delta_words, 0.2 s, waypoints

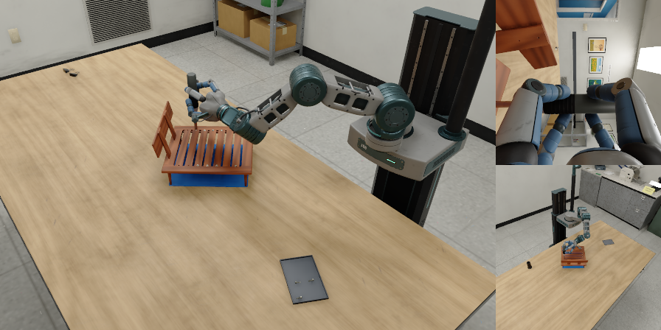R -188 756 1400, -67 -1 75, 53 -71 47, 41, tips 0 -31 156, 32 0 156, 0 30 155, -29 0 156. Base. Camera 1746, 0 61 79, 100 0 0

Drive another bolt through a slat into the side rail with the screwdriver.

R right 0 tipaway 0 close 15t498527486i474488487m488472485r539490475 B501500500
